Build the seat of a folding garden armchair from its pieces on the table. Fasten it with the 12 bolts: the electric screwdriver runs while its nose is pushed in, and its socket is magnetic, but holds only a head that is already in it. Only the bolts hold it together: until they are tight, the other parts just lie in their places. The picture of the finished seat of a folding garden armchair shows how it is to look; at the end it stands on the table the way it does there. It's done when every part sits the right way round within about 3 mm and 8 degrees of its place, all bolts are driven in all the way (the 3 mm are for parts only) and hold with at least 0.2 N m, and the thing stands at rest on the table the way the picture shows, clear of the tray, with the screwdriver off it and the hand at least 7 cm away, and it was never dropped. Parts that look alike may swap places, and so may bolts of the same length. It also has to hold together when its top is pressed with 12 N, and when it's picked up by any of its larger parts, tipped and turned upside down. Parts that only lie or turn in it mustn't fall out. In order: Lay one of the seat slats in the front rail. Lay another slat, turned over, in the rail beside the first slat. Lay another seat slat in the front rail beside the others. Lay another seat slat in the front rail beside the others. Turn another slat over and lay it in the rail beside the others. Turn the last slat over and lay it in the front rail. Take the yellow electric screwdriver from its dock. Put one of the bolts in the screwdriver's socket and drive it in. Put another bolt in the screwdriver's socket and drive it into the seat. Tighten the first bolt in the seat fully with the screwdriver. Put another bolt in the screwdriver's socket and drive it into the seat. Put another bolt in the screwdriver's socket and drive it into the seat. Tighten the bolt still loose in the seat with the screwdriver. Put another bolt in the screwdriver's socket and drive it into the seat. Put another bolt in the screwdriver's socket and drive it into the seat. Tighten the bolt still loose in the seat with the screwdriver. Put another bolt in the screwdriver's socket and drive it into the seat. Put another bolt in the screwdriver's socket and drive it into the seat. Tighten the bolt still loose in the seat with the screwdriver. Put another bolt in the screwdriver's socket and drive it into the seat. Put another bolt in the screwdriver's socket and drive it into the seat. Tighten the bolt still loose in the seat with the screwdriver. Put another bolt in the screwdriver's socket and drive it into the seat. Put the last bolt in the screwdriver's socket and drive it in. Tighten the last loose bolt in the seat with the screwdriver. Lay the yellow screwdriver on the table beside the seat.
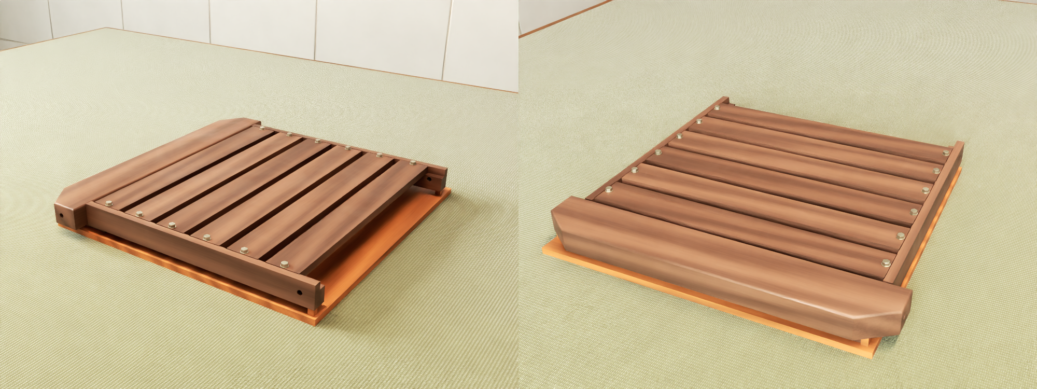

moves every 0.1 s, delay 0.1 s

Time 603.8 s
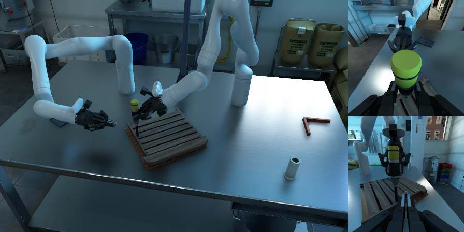C538 R433698489598512482482499402002e334642564 L459690493418557506507500600031e554578520

L502507500
hold
hold
L502507501500501498500
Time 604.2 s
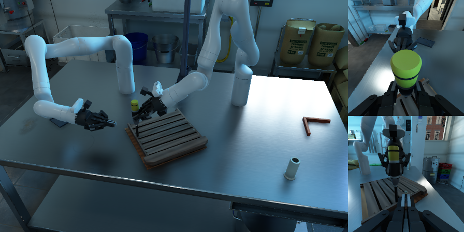C538 R433698489598512482482499402002e334642564 L459690493418557505506500600031e554578520

hold
hold
hold
hold
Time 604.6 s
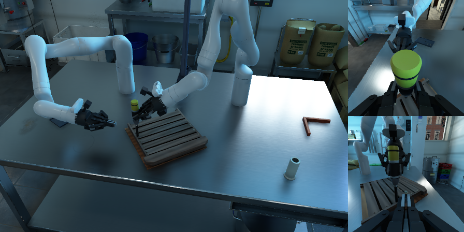C538 R433698489598512482482499402002e334642564 L459690493418557506507500600031e554578520

hold
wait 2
L502506501
L501503500
L501501500
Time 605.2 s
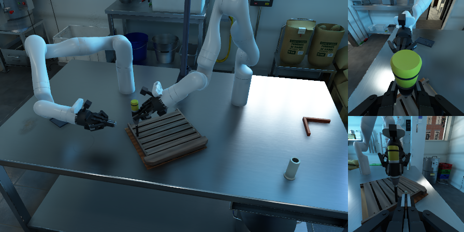C538 R433698489598512482482499402002e334642564 L459690493418557505507500600031e554578520

L501502500
hold
hold
hold
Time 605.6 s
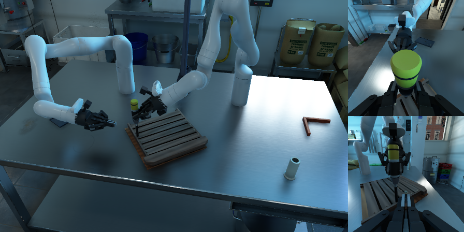C538 R433698489598512482482499402002e334642564 L458689493419558506507500600031e554577520

hold
hold
hold
hold
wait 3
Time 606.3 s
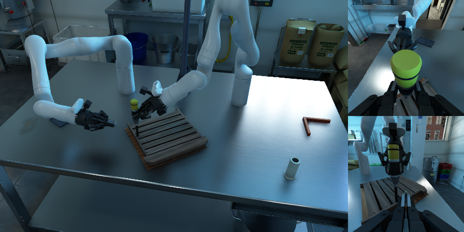C538 R433698489598512482482499402002e334642564 L458689493419558506507500600031e554577520

L501503500
L500501500
L500500500
L500499500
L500498500
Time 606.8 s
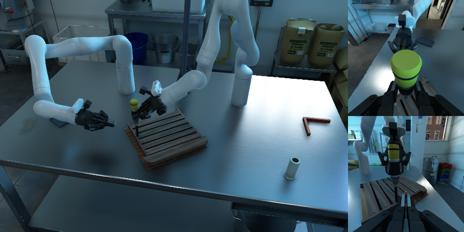C538 R433698489598512482482499402002e334642564 L458689493419558506507500600031e554577521

L500497500
hold
L500496500
hold
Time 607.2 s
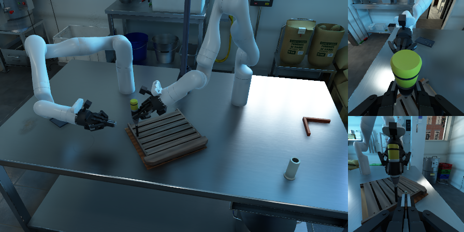C538 R433698489598512482482499402002e334642564 L458689493419558506506499600031e554577521

hold
L500499501
hold
L501499501
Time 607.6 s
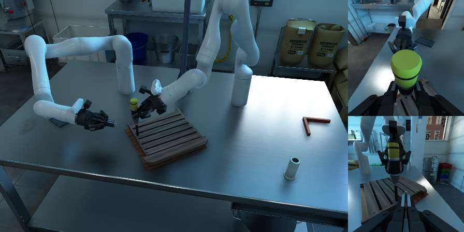C538 R433698489598512482482499402002e334642564 L458688493419559506507500600031e554577521

L501498500
hold
hold
hold
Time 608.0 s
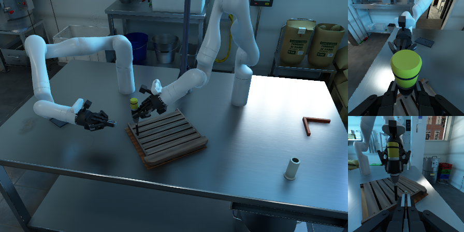C538 R433698489598512482482499402002e334642564 L458688493419559506507500600031e554576521

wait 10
L500497500
L500495500
L500493500
L500492500
L499488500
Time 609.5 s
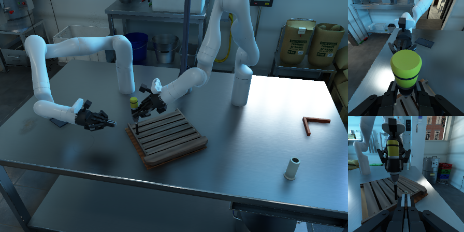C538 R433698489598512482482499402002e334642564 L458686494419559506507499600031e555575523

L498482499
L497473499
L493466497
L483462496500501500500
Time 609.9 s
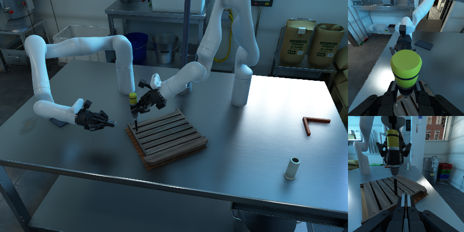C538 R433698489598512482482499402002e334642564 L457677493419558506507499600031e557571528

L474462494500502500500
L466463493499502500500
L464464492
L466470494500501500500
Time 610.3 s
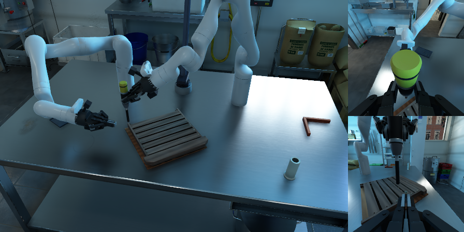C538 R433698489598512482482499402002e334642564 L446662491419559507509500600031e553570533

L473480495
L483495496
L492507498499501501500
L498511498
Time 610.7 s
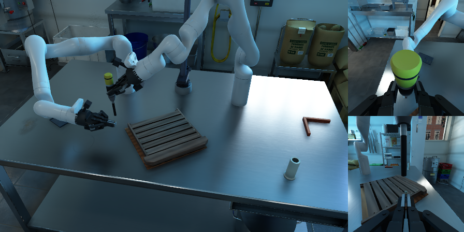C538 R433698489598512482482499402002e334642564 L436656489420559508510500600031e549573532

L500507499500500501500
hold
hold
L501500500
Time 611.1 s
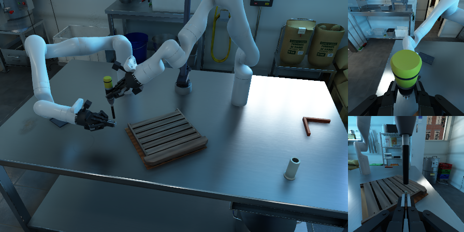C538 R433698489598512482482499402002e334642564 L436659488419559508510500599031e548573531

hold
hold
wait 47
L500501499
L501504499
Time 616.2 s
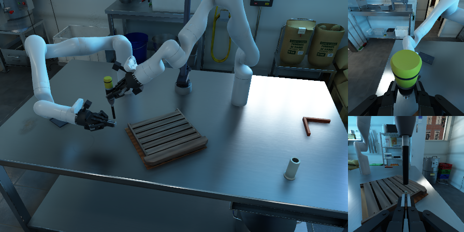C538 R433698489598512482482499402002e334642564 L436659488419559508510500599031e548574531

L501507499
L501508500
L500506501
L500504501
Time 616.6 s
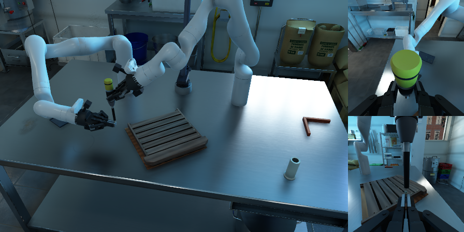C538 R433698489598512482482499402002e334642564 L436662488419559508510500599031e548574529

L500502500
L500502500
L500502500
L500502500
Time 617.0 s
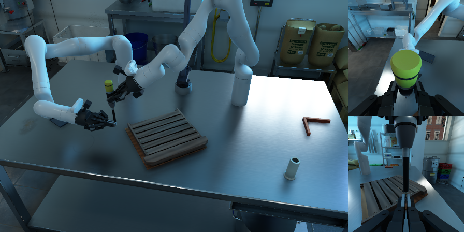C538 R433698489598512482482499402002e334642564 L436663488419559508510500599031e548575529

L500503500
hold
L499503501
hold
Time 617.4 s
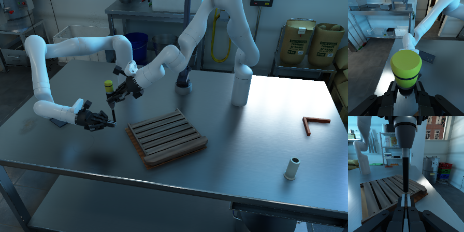C538 R433699489598512482482499402002e334642564 L436663488419559508510500599031e548575529

L498503501
L499500500
hold
hold
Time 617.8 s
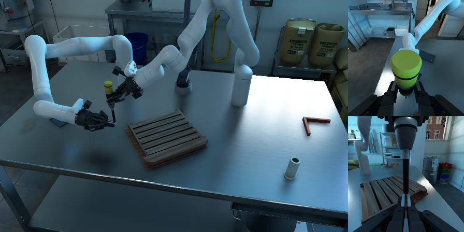C538 R433699489598512482482499402002e334642564 L435664488420559508510500599031e547575529

hold
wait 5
L500502500
L501505501
L502508501
